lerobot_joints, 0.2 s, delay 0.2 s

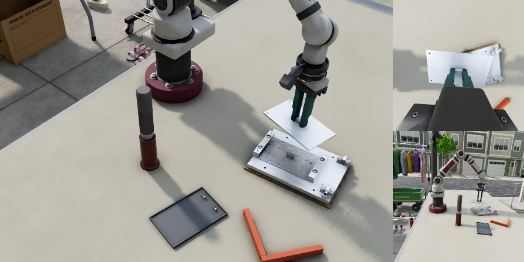R joints 1 33 102 -14 52 -89, 410 -3 104, 0 0 -100, 96 -27 0, 17. Camera 716 -785 821, -45 57 -69, 77 63 1
{"j1.pos": 0.5, "j2.pos": 33.5, "j3.pos": 101.5, "j4.pos": -13.7, "j5.pos": 52.5, "j6.pos": -89.1, "grip.pos": 21}

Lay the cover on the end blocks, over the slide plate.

{"j1.pos": 6.7, "j2.pos": 39.6, "j3.pos": 97.4, "j4.pos": -13.2, "j5.pos": 49.6, "j6.pos": -114.7, "grip.pos": 0}
